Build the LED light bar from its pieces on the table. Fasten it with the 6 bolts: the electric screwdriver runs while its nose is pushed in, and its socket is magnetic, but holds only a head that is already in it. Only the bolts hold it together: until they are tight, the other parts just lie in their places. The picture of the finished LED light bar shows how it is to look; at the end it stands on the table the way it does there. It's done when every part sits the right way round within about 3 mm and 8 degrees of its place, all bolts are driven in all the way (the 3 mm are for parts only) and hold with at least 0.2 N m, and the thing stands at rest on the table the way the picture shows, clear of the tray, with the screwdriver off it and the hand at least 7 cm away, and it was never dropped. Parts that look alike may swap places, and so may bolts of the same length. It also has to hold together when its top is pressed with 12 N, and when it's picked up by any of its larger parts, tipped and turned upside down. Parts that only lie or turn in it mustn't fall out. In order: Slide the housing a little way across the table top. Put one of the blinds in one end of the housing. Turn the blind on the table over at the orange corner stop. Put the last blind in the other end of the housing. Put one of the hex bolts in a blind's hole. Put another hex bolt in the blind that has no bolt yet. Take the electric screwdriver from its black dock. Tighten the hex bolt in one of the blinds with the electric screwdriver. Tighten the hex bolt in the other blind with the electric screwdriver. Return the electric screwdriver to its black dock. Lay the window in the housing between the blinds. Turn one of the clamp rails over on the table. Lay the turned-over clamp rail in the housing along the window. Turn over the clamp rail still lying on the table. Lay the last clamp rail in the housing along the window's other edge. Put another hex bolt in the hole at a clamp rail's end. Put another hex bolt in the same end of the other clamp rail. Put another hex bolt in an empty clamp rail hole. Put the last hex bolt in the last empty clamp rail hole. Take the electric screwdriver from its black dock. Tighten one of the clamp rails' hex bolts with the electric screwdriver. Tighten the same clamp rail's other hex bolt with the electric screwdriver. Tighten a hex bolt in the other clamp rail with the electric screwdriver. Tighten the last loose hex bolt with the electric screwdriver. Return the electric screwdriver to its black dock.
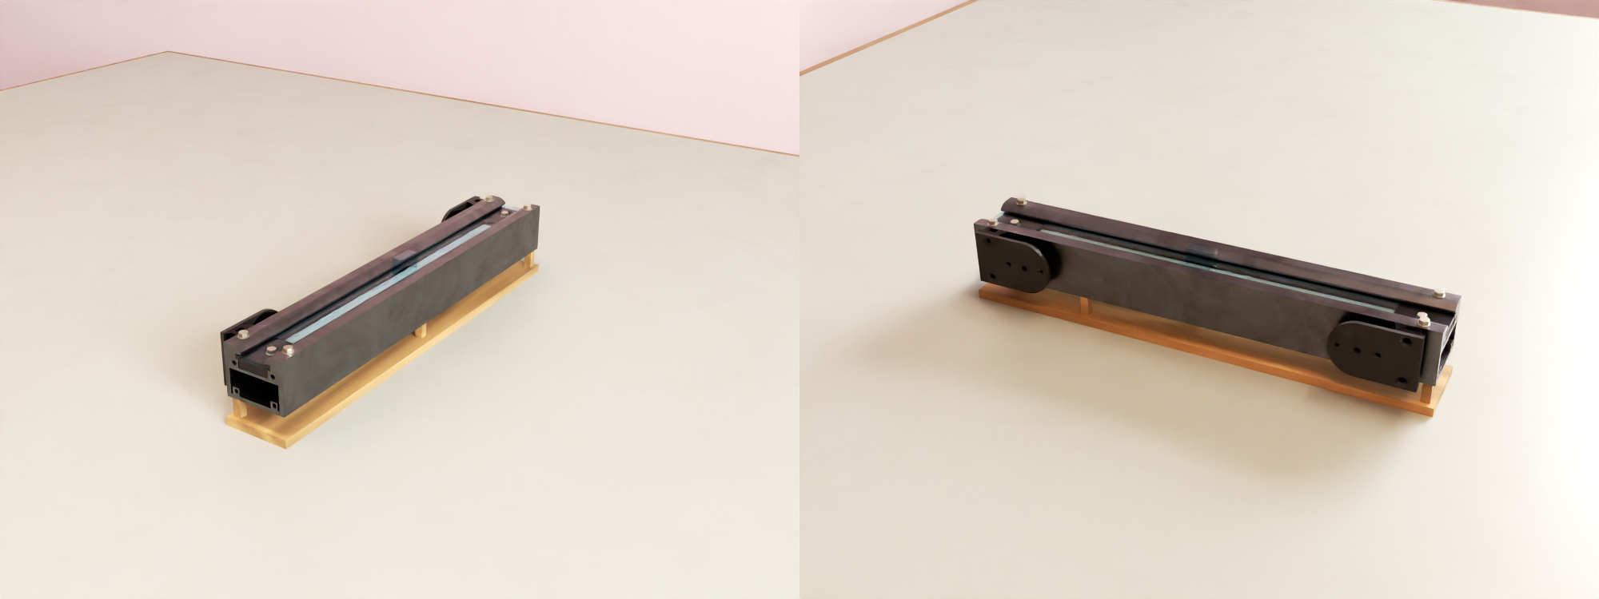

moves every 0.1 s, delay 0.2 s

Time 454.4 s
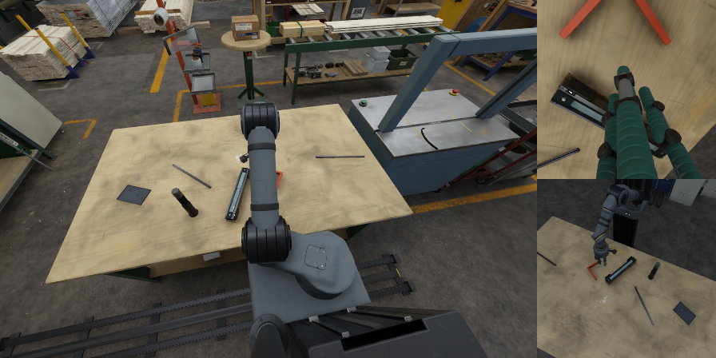C556 R493684390499600500597501475034e496572346

R546501527501482499506
R545499527501483499500
R546498526500483500503
R546498525500483500500
R546499525501482500503
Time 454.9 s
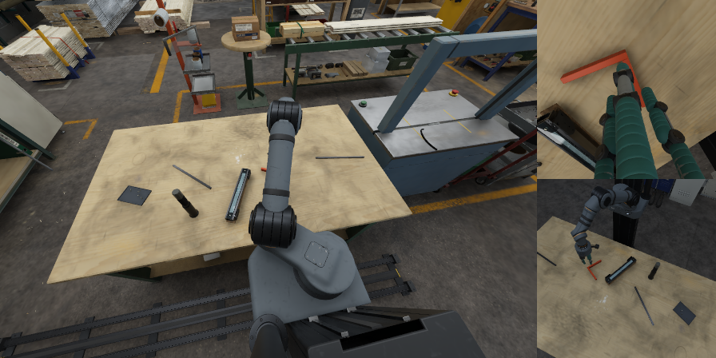C556 R518686404500600500600500509039e512577357

R545499525501482500500
R545499525500483500500e534516517
R543499525501484500500
R538500523501486500504
R528499518501490500500
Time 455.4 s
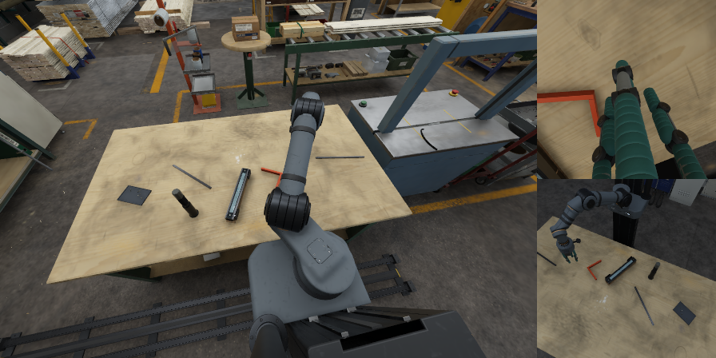C556 R543684418499600499591501541047e530582368

R518500511500493500500
R508500505
hold
hold
R500499501
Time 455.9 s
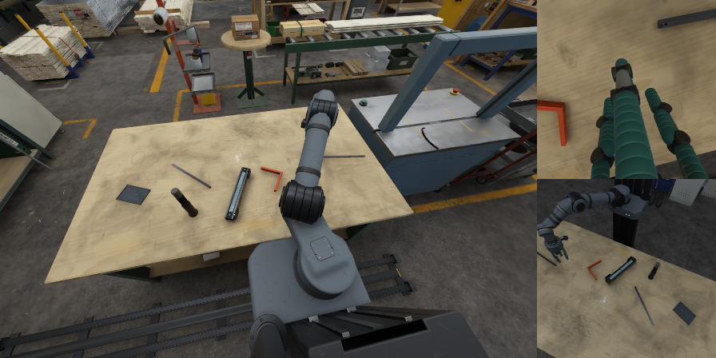C556 R556683426499600499583501556051e541588374

hold
hold
hold
hold
B500496500
B500486500
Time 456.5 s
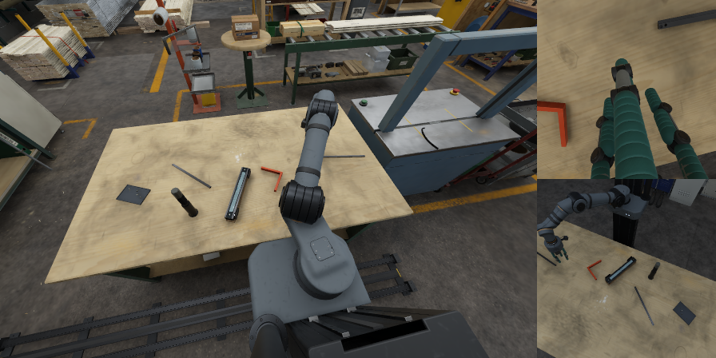C556 R556683426499600499583501556051e541587374

B500473500
B501460501
R503501500 B501450501
B500443500
B499439500
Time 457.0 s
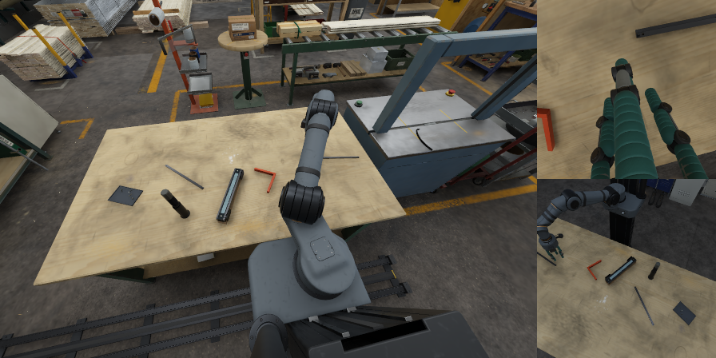C556 R557683426500600500583500556051e539587373

B500439501
B501441501
B500448501
B500455500
B500466500
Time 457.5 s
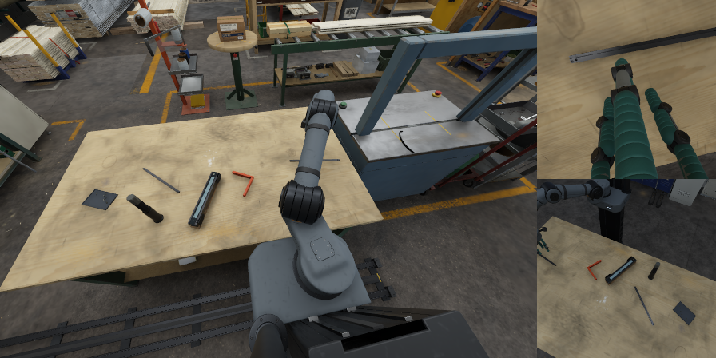C556 R556683426499600499583501556051e538587373

B500480500
hold
hold
hold
hold
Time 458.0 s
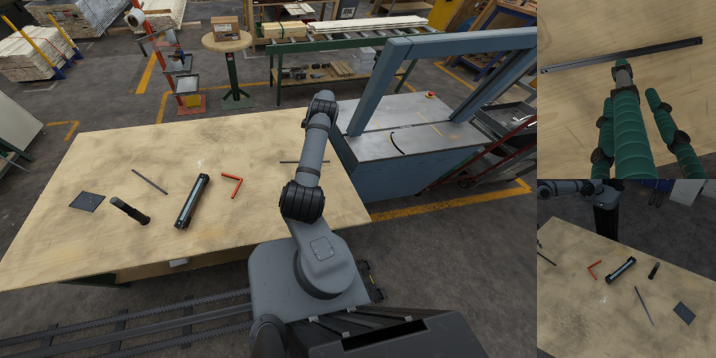C556 R556683426499600499583501556051e541587373

hold
hold
hold
hold
hold
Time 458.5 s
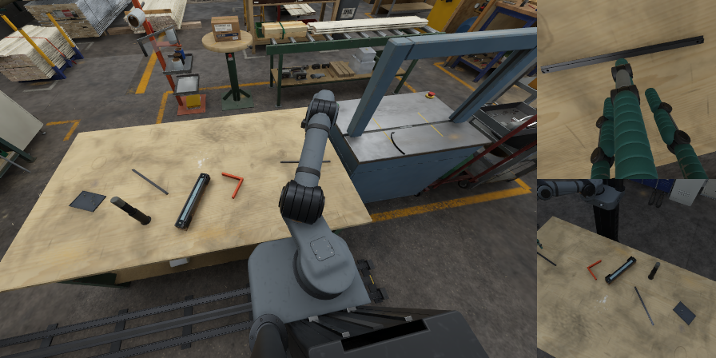C556 R556683426499600499583501556051e541587374

hold
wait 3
R500502500
R500510500
R500517501
R501520501
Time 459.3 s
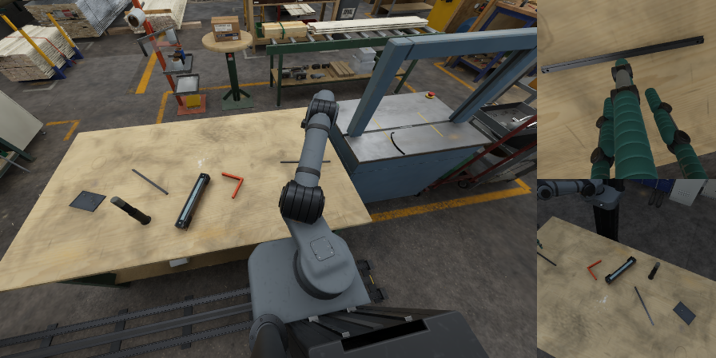C556 R556683426499600499583501556051e541588374

R501518501
R500511500
R500503501
hold
hold
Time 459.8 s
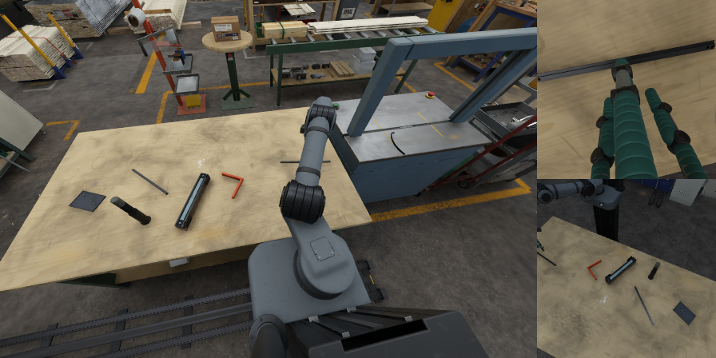C556 R557692426499600499583501556051e542593375

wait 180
R500499500
R500494500
R500486500e499486500
R500480499
R500479500e500478501
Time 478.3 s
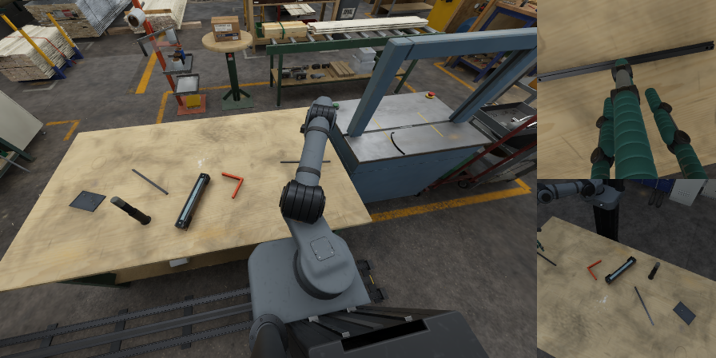C556 R557691427499600500583501556051e542593375

R500484500
R500492501
hold
hold
hold
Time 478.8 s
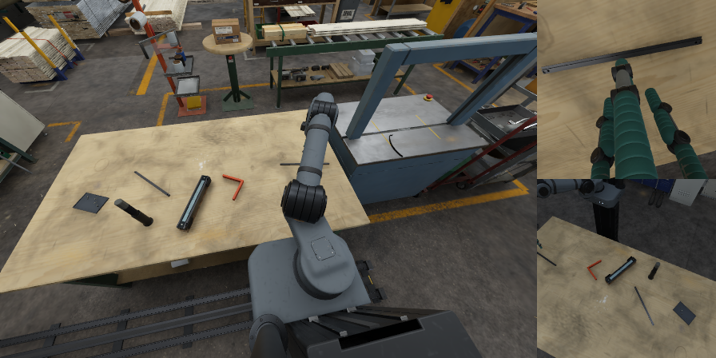C556 R557687427499600500583501556051e542589375

hold
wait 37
R497501500500501500503
R491504500500504500503
R480507501500508500493
R470511502500513500500
